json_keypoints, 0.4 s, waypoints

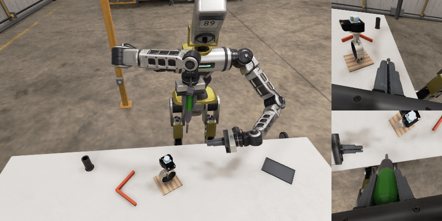R 374 -110 405, 1 0 -100, 8 -100 0, 30. L 406 -2 185, -17 -94 -30, -98 20 -7, 2. Base. Camera 1019 -227 944, -76 2 -65, 5 100 -3
{"right": {"points": [373.1, -110.1, 525.5, 372.1, -85.3, 405.4, 376.4, -135.6, 405.6]}, "left": {"points": [425.8, 110.5, 221.5, 395.0, 0.0, 184.6, 416.3, -4.3, 186.2]}, "base": [0.0, 0.0, 0.000]}

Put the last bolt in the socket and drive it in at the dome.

{"right": {"points": [373.2, -110.5, 526.9, 373.3, -99.9, 406.9, 374.7, -120.8, 406.9]}, "left": {"points": [408.4, 44.0, 220.5, 378.3, -71.9, 207.8, 398.0, -75.3, 208.0]}}
